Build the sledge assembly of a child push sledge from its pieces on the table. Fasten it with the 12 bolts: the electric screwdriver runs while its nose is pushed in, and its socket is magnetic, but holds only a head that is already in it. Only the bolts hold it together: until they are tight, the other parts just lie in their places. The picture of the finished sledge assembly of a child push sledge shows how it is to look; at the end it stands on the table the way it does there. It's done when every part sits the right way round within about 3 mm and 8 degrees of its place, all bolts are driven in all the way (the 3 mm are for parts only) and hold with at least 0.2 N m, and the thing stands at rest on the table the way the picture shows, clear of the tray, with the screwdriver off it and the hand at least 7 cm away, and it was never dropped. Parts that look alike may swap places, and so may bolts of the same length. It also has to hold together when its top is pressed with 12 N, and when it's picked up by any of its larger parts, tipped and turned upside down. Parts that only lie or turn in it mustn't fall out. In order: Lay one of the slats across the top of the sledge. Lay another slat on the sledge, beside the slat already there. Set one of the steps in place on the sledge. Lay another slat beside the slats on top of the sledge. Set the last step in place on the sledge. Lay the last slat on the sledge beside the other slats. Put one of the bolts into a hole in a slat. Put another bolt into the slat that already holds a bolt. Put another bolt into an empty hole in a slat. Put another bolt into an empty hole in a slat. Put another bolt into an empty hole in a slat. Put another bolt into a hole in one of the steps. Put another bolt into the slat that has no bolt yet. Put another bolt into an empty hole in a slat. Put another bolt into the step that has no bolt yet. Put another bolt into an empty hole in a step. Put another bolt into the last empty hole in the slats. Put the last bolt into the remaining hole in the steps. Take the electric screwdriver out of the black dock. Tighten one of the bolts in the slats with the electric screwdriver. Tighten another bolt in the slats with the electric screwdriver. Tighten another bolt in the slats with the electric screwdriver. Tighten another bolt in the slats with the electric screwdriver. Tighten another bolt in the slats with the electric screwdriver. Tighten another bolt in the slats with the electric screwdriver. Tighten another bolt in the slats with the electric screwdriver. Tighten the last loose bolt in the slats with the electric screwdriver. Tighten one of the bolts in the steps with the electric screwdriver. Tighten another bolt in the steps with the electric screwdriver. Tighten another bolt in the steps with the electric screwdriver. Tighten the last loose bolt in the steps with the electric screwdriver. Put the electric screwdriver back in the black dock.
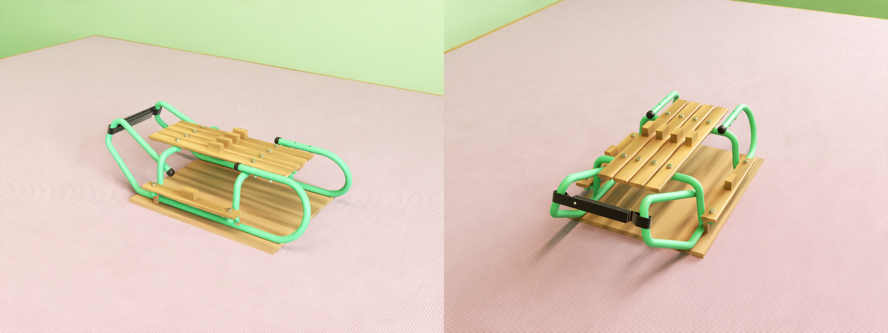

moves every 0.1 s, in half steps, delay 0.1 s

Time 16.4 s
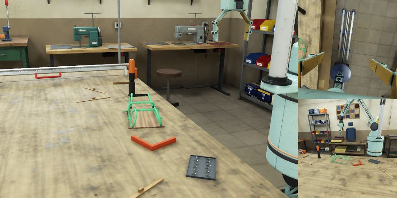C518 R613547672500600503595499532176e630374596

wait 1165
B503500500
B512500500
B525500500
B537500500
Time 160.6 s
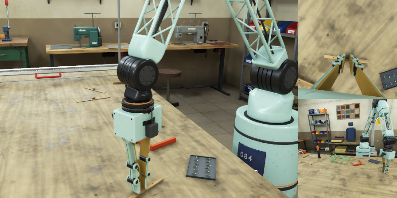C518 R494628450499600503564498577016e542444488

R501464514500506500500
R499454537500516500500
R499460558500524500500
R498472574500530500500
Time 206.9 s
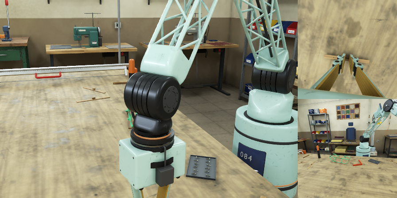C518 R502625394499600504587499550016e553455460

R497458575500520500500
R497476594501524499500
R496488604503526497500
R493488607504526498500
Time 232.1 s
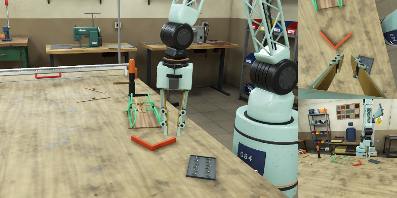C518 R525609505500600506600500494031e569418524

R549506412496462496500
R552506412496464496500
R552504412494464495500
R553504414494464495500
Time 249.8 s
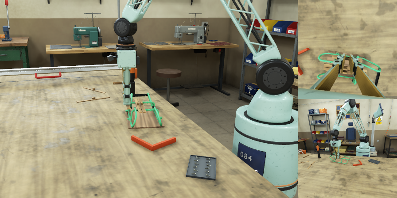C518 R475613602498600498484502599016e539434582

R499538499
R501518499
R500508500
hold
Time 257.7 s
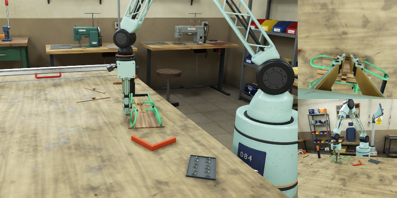C518 R474622601498600500484499599016e533438582

hold
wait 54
R500502500499500501514
R500502500499500501510
hold
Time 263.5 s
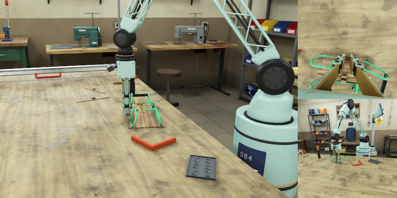C518 R474622601497600500484499599016e533438583

hold
hold
hold
hold
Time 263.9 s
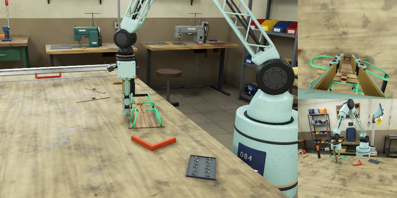C518 R474622601497600500484500599031e533438583

R500500500500500500506
hold
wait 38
R499490501
R497476503500502500500
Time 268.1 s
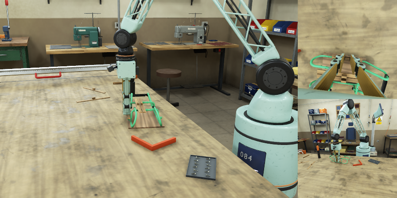C518 R474622601497600500484500599027e534438583

R490464518500508500500
R475460537500516500504
R462468557499524499500
R452484572499530499500
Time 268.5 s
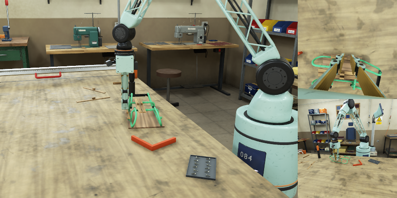C518 R470614606497600500492500600027e537436585

R445498579500534500500
R444502581503534500505
R444504581503534500505
R442506582501536501500
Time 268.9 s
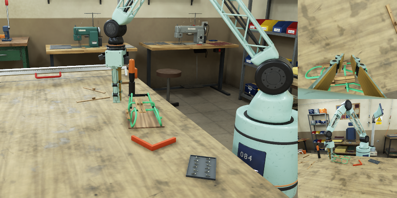C518 R459613623498600500517500599032e530444595

R442506585503536503497
R444504587503534503500
R447504586503534503500
R447504586504534504500
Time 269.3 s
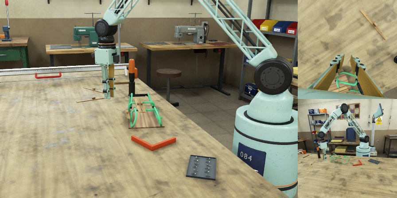C518 R446613641499600500543500590029e524454605

R446506584504534504500
R448504585503534503500
R448504585503534503506
R448504582503534503500
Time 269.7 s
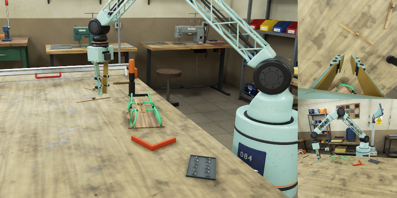C518 R435614660500600501565500576029e517465615

R450504576504532504500
R454504569504530504500
R462506557503526503497
R467512549503520503500
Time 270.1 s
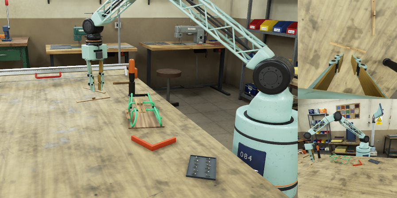C518 R425614676500600502581499559035e512477624

R476518532503512503500
R489516515503506503500
R496510504
R499504501
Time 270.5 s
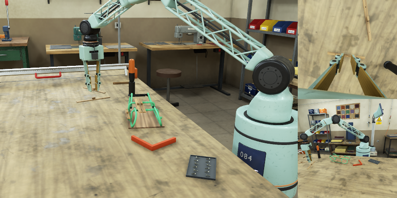C518 R421618682500600502586499551031e510483627

hold
hold
hold
hold
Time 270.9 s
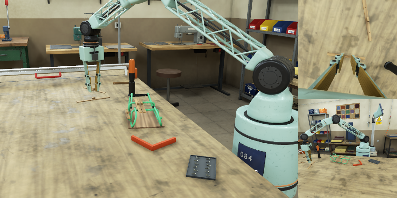C518 R421618682499600503586499552031e510482626

hold
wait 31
R499504499
R497518497
R496532499
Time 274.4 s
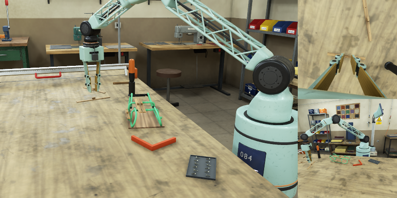C518 R420619682499600503586499552031e509483626

R496544499
R496542499
R499530499
R500514500500500500478
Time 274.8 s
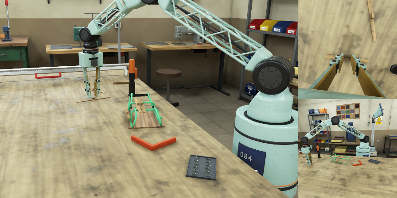C518 R420627681500600503586499552031e507487627

R500506500
hold
hold
hold
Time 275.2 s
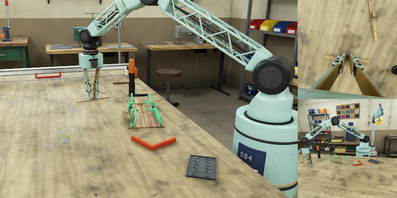C518 R420628681500600503586499552017e507488628

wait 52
R500498500
R501486499
R504468496500504500500
R512446487500510500500
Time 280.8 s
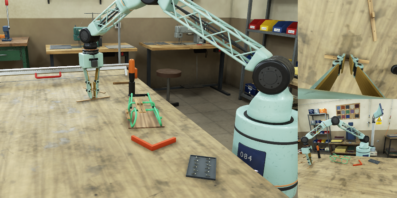C518 R420625681500600503586499551016e508486627

R524436476500518500500
R538436461501526499500
R547446454500532497500
R553448450498536496500
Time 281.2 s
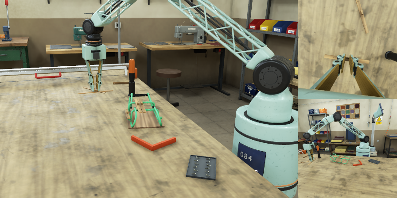C518 R427612673499600504594499534016e516470620

R554448452497536497500
R554448449496536496500
R553450450496536496500
R553452450496536496500
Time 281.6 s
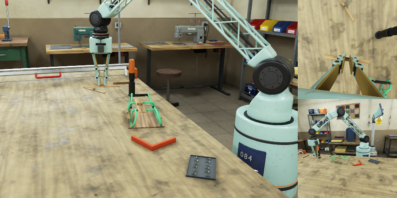C518 R439601662500600504600500507016e526455612

R553454450498534496500
R551460449498534496500
R550464451497536497500
R551468452496536496500
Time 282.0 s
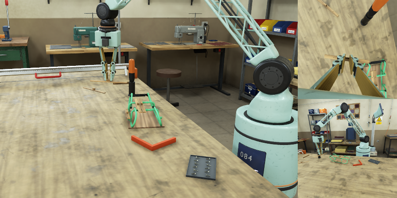C518 R449593653501600505599500484016e534445605

R551472452496536496500
R548482452498536496500
R550486451498536496500
R550492451497534497500
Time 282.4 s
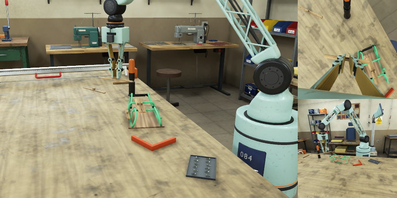C518 R461588641502600504589500454016e545434596

R550494451497534497500
R550500451497536497500
R550504451497536497500
R550508453497536497500
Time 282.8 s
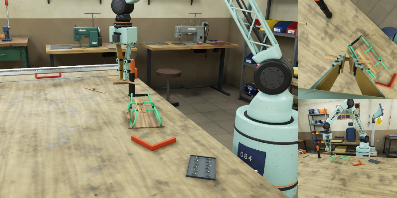C518 R472587630503600502573499432016e553428590

R550512451499534499500
R550518451499534499500
R550520451499536499500
R550520451497536497500
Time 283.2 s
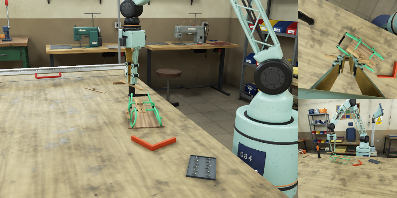C518 R483591619503600502552500415016e558423584

R551520449497534497500
R551520449499534499500
R548522452499534499500
R543528458499530499500
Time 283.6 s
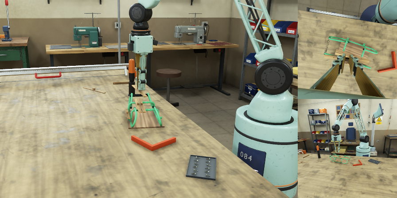C518 R494596608504600501528500404016e563421579

R535534467497524497500
R520542480497514497500
R507546493
R501538499
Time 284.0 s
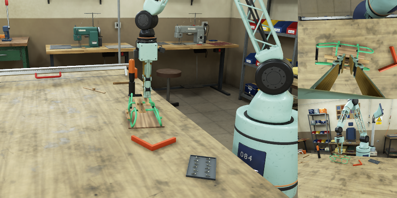C518 R499605603505600500516499401016e558423580

R500522500
R500508500
hold
hold
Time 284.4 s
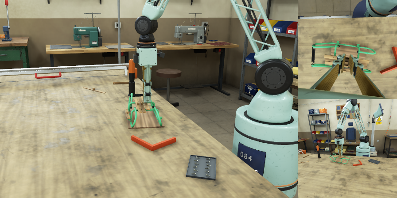C518 R499608603505600499516499401016e556424581

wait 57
R500502500
R501508501
R501516501500502500500
R501516501
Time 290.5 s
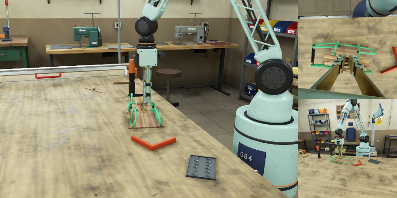C518 R499609604505600499516498401016e555425582

R500510500
R500504500
hold
hold
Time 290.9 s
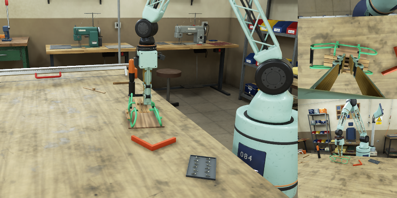C518 R499611604505600499516499401016e554425582

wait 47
R500502500500500500514
R500502500500500500510
hold
hold
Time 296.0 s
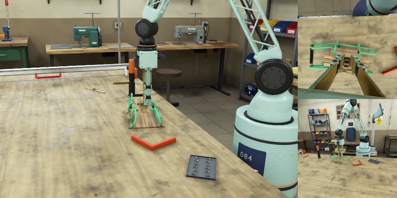C518 R499611604505600499515499401026e554425582

hold
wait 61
R500488500
R500470500
R501444501
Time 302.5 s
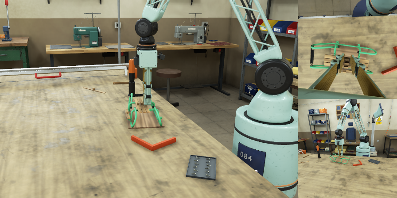C518 R499608604505600499515499401027e556424581

R500424503
R497406503
R496398502
R497394500
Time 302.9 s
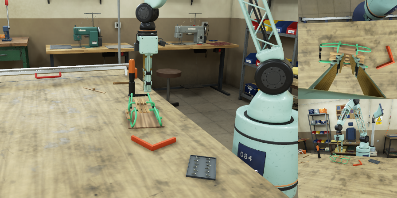C518 R499588604504600500516499401027e571416575

R500396500
R500396500
R500394500
R500400497
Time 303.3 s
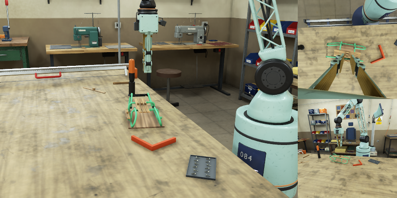C518 R499565604504600500516499401027e586411569

R500412497
R500428500
R501442501
R499460501
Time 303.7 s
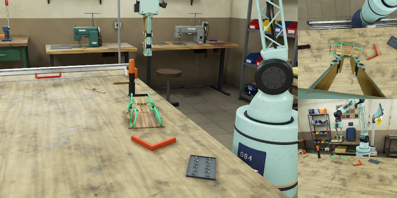C518 R499548604504600500516499401027e595408565

R500474500
R499490501
hold
hold
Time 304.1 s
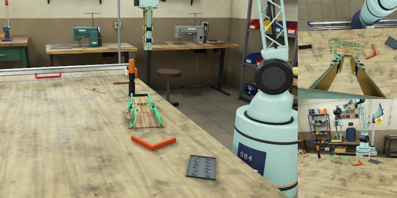C518 R499545604505600499516499401027e596408565

R499500499
hold
R500500500
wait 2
B499499500
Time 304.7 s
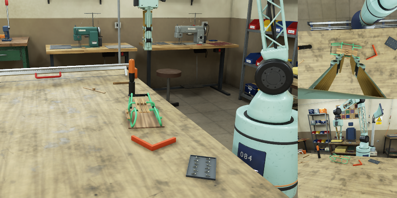C518 R499545604505600499515499401027e596408565

B498495500
B496489500
B492483500
B489477500
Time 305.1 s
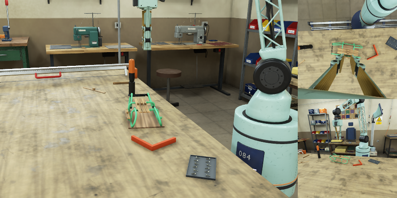C518 R498545608505600500515499401027e594408569

B488471500
B486466500
B483461500
B481457499
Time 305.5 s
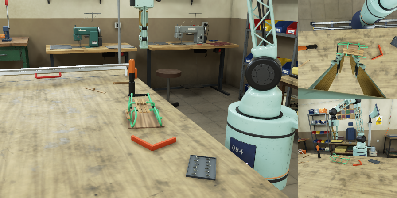C518 R493545623505600500515499401027e589408584

B479452499
B478448500
B476445500
B475442500
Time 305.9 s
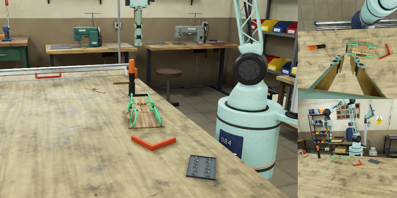C518 R485545646505600500515499401027e582408607

B474439500
B472437500
B472435499
B472433499
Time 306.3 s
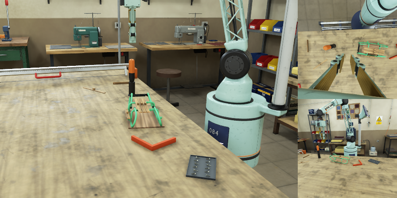C518 R476545675505600499515499401027e573408636

B471433500
B471433500
B471433500
B472434500
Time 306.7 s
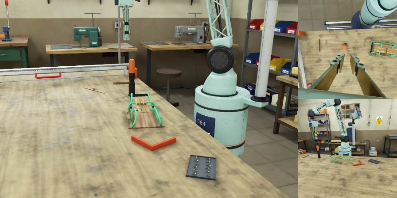C518 R466545705505600499515499401027e562408666

B473435500
B473438499
B474440499
B475443500
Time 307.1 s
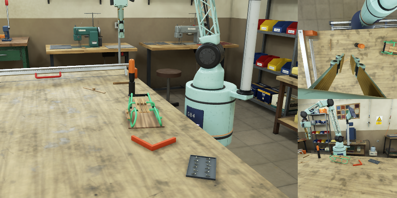C518 R457545734505600499515498401027e553408694

B477446500
B479450500
B480454500
B482459500
